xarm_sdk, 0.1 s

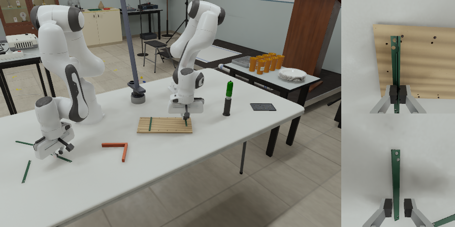R 343 -602 29, 0 0 -100, 50 -86 0, 18. L 443 77 59, 0 0 -100, -52 -85 0, 4. Camera 1429 -676 786, -73 48 -49, 55 83 0
right.set_servo_cartesian([342.9, -601.7, 29.1, 179.8, -0.1, 30.2])
right.set_gripper_position(186)
left.set_servo_cartesian([443.4, 77.3, 59.2, 179.9, -0.2, -31.5])
left.set_gripper_position(38)

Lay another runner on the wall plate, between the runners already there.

right.set_servo_cartesian([342.9, -601.7, 29.0, 179.8, -0.2, 30.2])
left.set_servo_cartesian([440.1, 70.3, 38.2, 179.7, -0.2, -33.4])
left.set_gripper_position(45)
